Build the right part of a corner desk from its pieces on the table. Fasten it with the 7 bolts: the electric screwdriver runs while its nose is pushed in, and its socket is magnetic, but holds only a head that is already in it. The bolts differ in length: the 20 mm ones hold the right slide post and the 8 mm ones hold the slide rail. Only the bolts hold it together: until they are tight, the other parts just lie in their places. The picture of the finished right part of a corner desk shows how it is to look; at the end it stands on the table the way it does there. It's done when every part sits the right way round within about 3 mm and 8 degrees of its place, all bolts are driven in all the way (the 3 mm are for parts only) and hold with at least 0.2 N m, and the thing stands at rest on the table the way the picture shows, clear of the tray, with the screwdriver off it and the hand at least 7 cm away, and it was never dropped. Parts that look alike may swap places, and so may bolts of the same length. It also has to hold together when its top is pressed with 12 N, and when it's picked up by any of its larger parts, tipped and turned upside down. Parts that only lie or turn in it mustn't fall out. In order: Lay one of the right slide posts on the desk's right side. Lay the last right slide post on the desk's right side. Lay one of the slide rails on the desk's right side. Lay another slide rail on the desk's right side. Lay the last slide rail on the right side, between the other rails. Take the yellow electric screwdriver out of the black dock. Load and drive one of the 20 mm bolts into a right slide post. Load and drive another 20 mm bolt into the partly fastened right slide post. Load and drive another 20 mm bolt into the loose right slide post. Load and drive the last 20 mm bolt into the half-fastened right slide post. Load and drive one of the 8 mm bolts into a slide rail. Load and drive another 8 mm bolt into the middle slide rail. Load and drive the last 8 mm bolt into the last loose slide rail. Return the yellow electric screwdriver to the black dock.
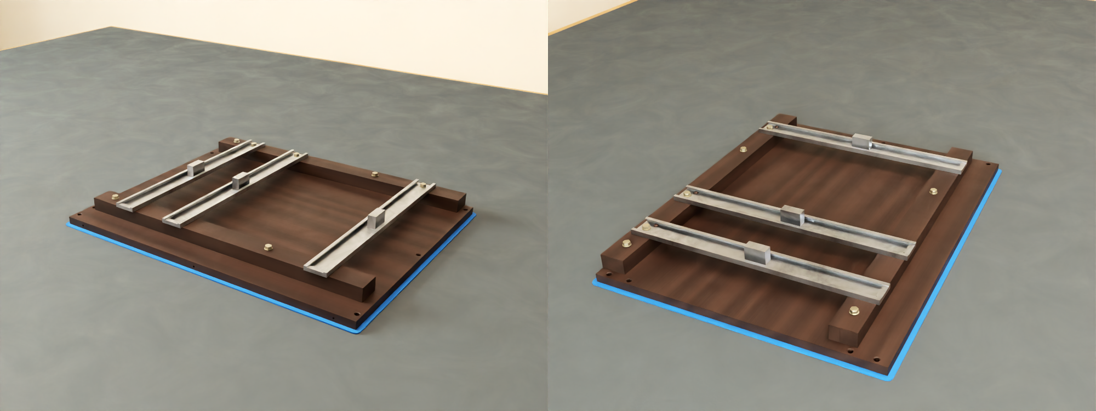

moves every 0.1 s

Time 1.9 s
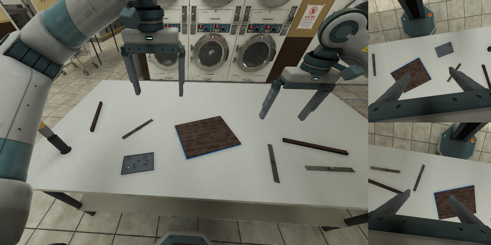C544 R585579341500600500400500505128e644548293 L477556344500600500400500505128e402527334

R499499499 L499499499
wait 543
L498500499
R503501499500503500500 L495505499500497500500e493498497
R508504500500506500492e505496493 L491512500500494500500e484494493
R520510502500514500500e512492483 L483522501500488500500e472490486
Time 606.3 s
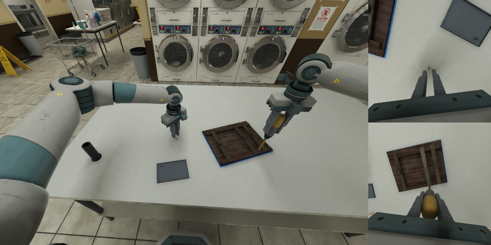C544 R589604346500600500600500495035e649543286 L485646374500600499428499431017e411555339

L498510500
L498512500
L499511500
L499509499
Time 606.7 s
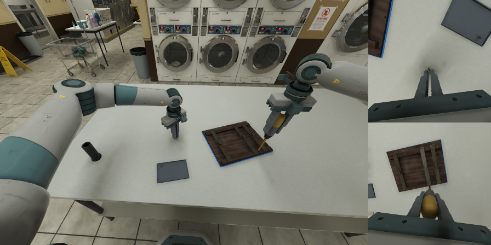C544 R589604346500600500600500495035e649543286 L484649375500600499428499431008e411557339

L499506499
L499504499
hold
hold
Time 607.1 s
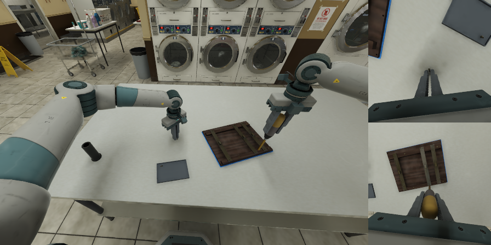C544 R589604346500600500600500495035e649543286 L484651375500600500428499431008e411558339

hold
hold
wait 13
L499501499500500500492
hold
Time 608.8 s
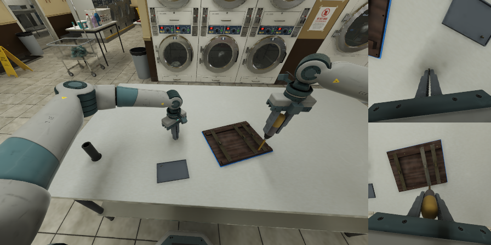C544 R589604346500600500600500495035e649543286 L485651375500600500428499431002e411558339

hold
hold
hold
hold
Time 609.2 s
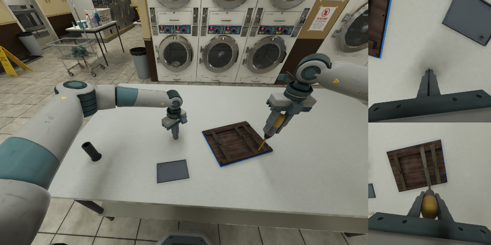C544 R589604346500600500600500495035e649543286 L485651375500600500428500431001e411558339

hold
hold
hold
hold
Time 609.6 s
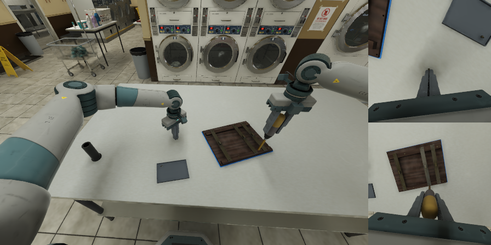C544 R589604346500600500600500495035e649543286 L485651375500600500428500431001e411558339

hold
hold
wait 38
R497497500 L499500499
R494496501 L499495499
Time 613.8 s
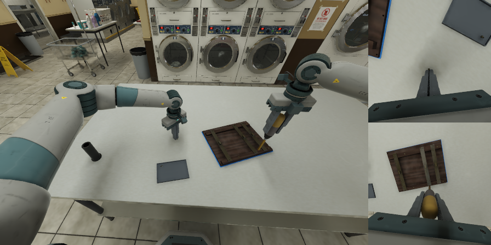C544 R589604346500600500600500495035e649543286 L484651375500600500428499431002e411558339

R487493503 L499490498500499499500
R475489506 L499481498500498497500
R462485509 L499475499499497493500
R450481513 L499473499496494487500
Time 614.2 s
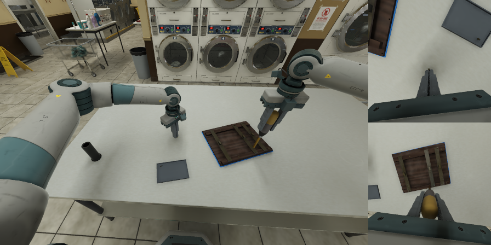C544 R581601349500600500600500495035e645542291 L484646375503600499429502429002e409556338

R441479516e463485545 L499474499494492481500
R436478518 L500479498491489475500
R433478518 L502482498490487471500
R434479516 L502483497488486469500
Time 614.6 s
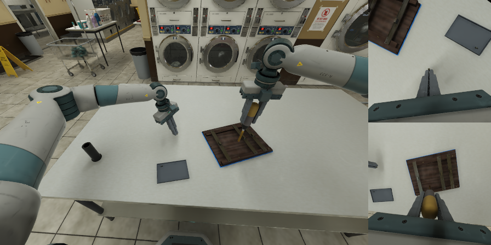C544 R562596354500600499600500495035e633538305 L485640374530595492440512421002e397559334

R434479514 L502482498487486468500
R435479514e448485537 L501481498485487468500
R435478514 L501481498484487468500e471536477
R435477515 L501480498483488469500
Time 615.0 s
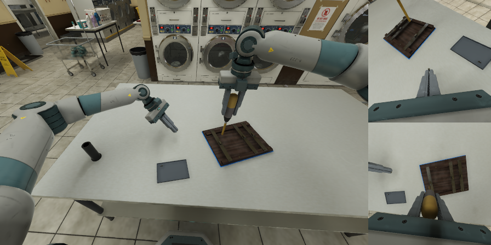C544 R541589359500600499600500495035e617532317 L486633373561577484458516411002e384569326

R434476514 L500479498482489469500
R434477512 L500479498481490469500
R434478512 L499480499481492470500
R434477514 L499481499482493472500
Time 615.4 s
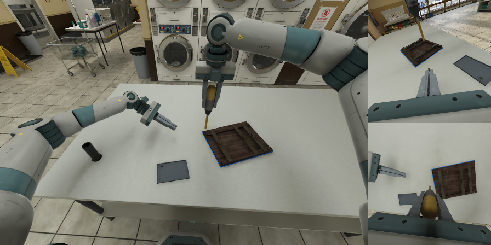C544 R520583364501600499600499495035e599527326 L486628374585549479472509404002e380581319

R435477515 L499483499484495476500
R436478516 L500487499488496481500
R438481515 L500490500491498487500
R442486514
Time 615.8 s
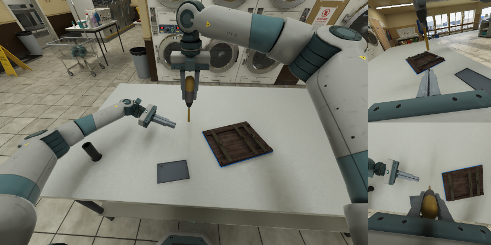C544 R500577369501600499600499495035e578523331 L485624374594528478477501403002e380591315

R449492513
R460498511
R473504508
R486507504
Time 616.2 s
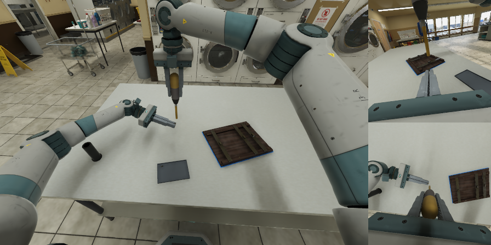C544 R487576372501600500600499495035e562522333 L486624374594526478477500403002e381592315

R495507501
hold
hold
hold
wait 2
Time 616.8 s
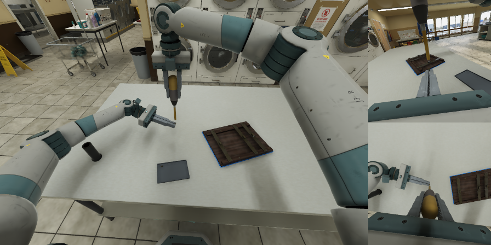C544 R486578373500600500600500495035e561523333 L486624374594526478477500403002e381592315

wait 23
R501499498
R500502499
R499506500
R499511502
R499514502
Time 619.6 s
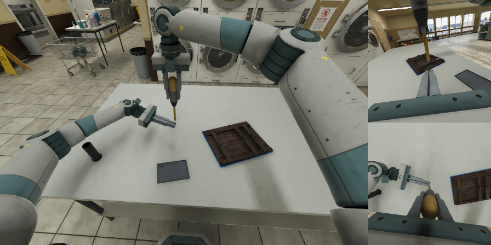C544 R485580373500600500600500495035e560524334 L486624374594526478477500403002e381592315

R500515501
R500513499
R501509498
R501505498
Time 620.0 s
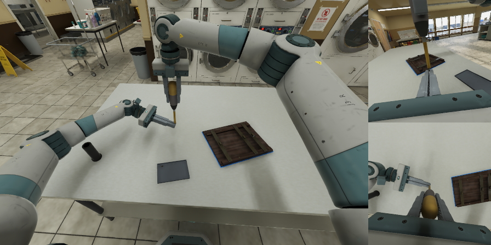C544 R485585373500600500600500495035e560527334 L486624374594526478477500403002e381592315

R501502499
hold
R500499499
R499499498 L501497499
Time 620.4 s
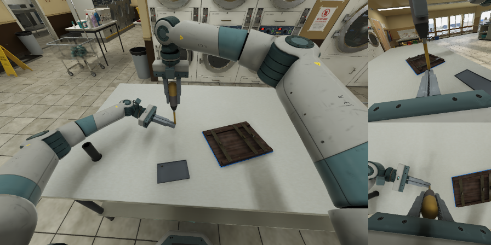C544 R485586374500600500600500495035e560528334 L485624374594527478477500403002e381592315

hold
hold
R501500498
R502500498 L501497499500499499500
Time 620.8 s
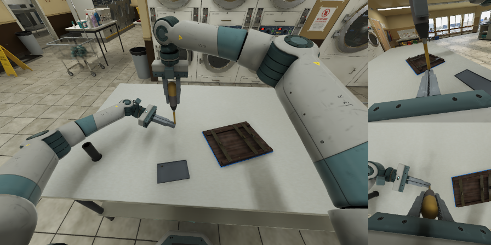C544 R485586373501600500600499495035e560527334 L485624374594527478477500403002e381592315

R503500499
R503499499500501501500
R502500499500502500500
R501500499500507500500
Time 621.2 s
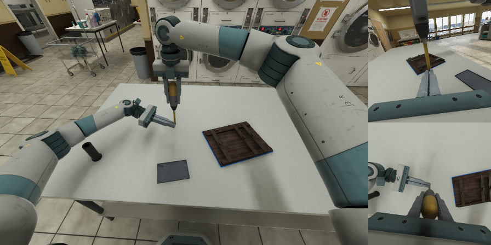C544 R485586374500600500600500494035e561528334 L486624374594527478478500403002e381592315

R500500499500517500500
R500500499500528500500
R500500499500539500500
R501500499500545500500
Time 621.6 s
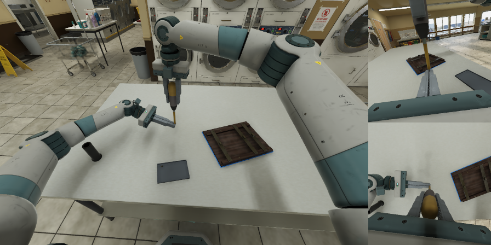C544 R485586374500600500595500470035e560527334 L485624374594526478478500403001e381592315

R501500499500549500500
R501500499500550500500
R501500498500550500500
R501500498500550500500
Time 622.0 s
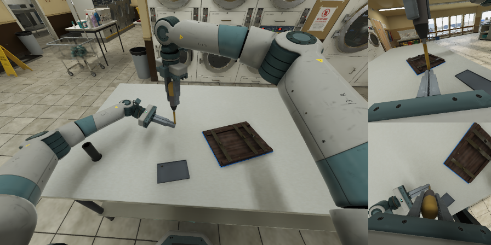C544 R485586374500600500566500425035e560525334 L486624374594526478478500403002e381592315

R500500498500549500500
R500499498500547500500
R500500498500539500500
R501500498500529500500
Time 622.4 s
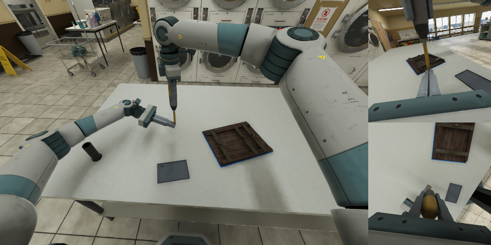C544 R485586374501600500520500402035e560523333 L485624374594526478477500403001e381592315

R501500498500517501500
hold
hold
hold
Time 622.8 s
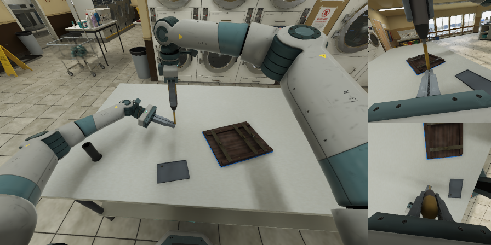C544 R485586374501600500506500400035e560523333 L485624374594526478478500403002e381592315

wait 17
R501499499
hold
R501498499
hold
R500498498
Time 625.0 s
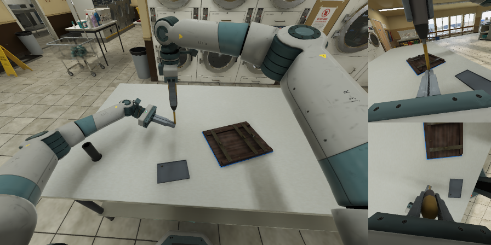C544 R485586374500600500506500400035e560523333 L485624374594526478478500403002e381592315

hold
hold
R501499498
hold
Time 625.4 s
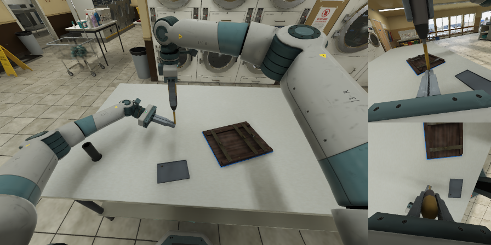C544 R485586374501600500506500400035e560523333 L485624374594526478478500403002e381592315

R502498498
hold
R502498498499496500500
R501498499499487500500
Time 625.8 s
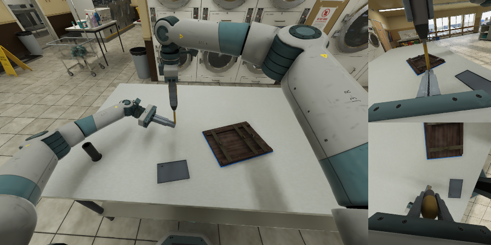C544 R485586374500600500507500400035e560523333 L486623374594526478477500403002e381592315

R501498499499475500500
R501499499500463500500
R501499499500454500500
R501499499500450500500
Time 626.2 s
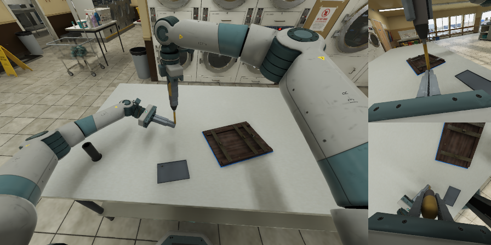C544 R485586374501600500546500411035e560524333 L486624374594526478478500403002e381592315

R502498499500448500500
R501498498500448500500
R501498498500447501500
R501498498500448500500 L501499498
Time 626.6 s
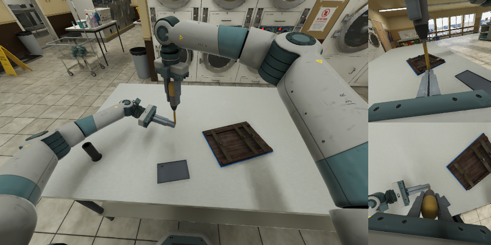C544 R485586374501600500587499450035e560526334 L485623374594526478478500403002e381592315

R501498498500452501500
R502498498500460501500
R502498498500471501500
hold
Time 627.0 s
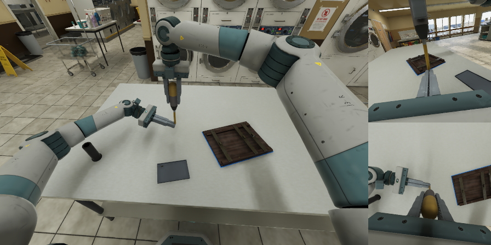C544 R485586374500600500600500491035e561528334 L486623374594526478478500403001e381592315

hold
R501498499500498500500
R501498499500499500500
hold
